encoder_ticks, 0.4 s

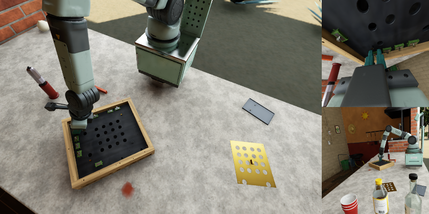R joints 13 55 7 107 -98 23 -47, 517 -163 63, 29 -33 -90, 76 65 0, 12. Camera 604 231 644, -51 -19 -84, -44 89 6
2197,2676,2130,3264,938,2305,1518,12

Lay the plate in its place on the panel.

2191,2624,2143,3302,994,2307,1494,12
